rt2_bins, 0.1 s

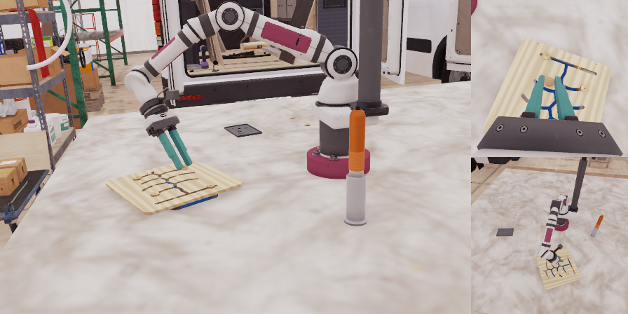R 422 40 77, -37 42 -83, 76 65 -1, 21. Camera 439 1155 443, -13 -94 -31, -99 15 -6

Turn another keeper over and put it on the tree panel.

0 131 117 125 135 134 125 204
